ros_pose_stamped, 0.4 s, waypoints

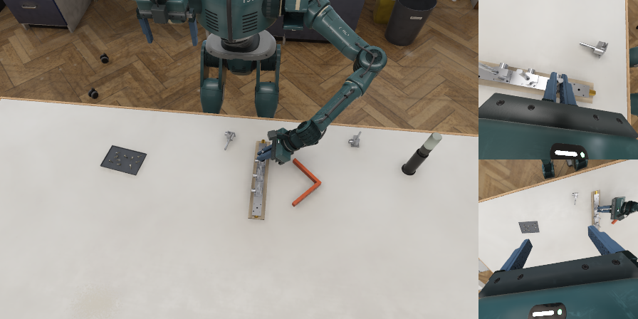R 402 -110 483, -1 0 -100, 0 100 0, 110. L 479 142 69, 1 -68 -73, -100 -1 -1, 8. Base. Camera 1078 169 1035, -51 -9 -86, -12 99 -3
right_pose: {position: {x: 0.4021, y: -0.1099, z: 0.4828}, orientation: {x: 0.001, y: -1.000, z: 0.000, w: 0.004}}
right_gripper: {position: 0.1100}
left_pose: {position: {x: 0.4794, y: 0.1417, z: 0.0686}, orientation: {x: 0.658, y: -0.658, z: 0.264, w: 0.253}}
left_gripper: {position: 0.0079}
base: {forward: 0.0000, left: 0.0000, turn_left: 0.000}

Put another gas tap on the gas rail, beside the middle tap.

right_pose: {position: {x: 0.4019, y: -0.1098, z: 0.4831}, orientation: {x: 0.001, y: -1.000, z: 0.000, w: 0.004}}
left_pose: {position: {x: 0.4792, y: 0.1412, z: 0.0650}, orientation: {x: 0.658, y: -0.658, z: 0.264, w: 0.253}}
left_gripper: {position: 0.0000}
